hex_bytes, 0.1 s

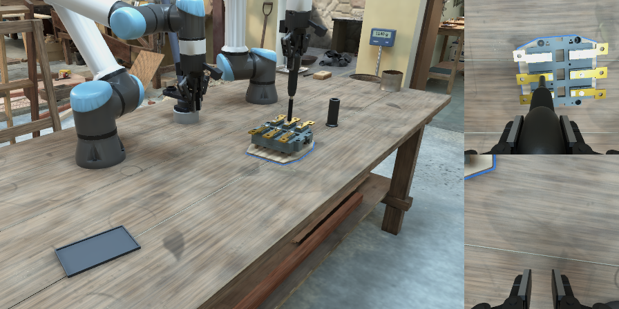R -110 349 1118, 1 100 -1, -53 0 -85, 20. L 196 238 1208, -1 100 1, -65 0 -76, 35. Camera 520, 0 42 91, 100 -1 0

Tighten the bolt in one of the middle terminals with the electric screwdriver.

800800800800800800C4A801806803800800800FFF
